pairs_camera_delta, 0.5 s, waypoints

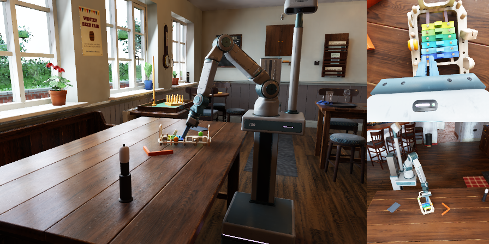R 3 78 1614, -44 88 19, 5 -19 98, 6. Base. Camera 444, 0 -98 -19

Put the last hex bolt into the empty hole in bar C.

position x=+1 y=+4 z=+1 rotation rx=+0.0 ry=+0.0 rz=+0.0 grip=-3 | base forward=+0 left=+0 turn_left=+0.0
